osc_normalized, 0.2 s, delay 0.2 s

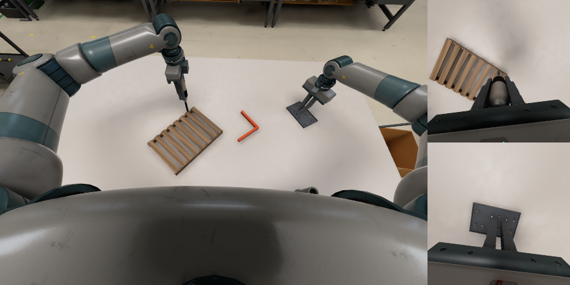R 630 -455 36, 0 0 -100, 84 54 0, 11. L 605 151 170, 0 0 -100, 100 -3 0, 36. Base. Camera 117 0 711, 42 1 -91, 2 -100 0

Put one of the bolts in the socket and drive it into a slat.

[0.000, 0.000, 0.000, 0.000, 0.000, 0.000, 0.83, 0.000, 0.000, -0.004, 0.000, 0.000, 0.000, 0.99, 0.000, 0.000, 0.000]
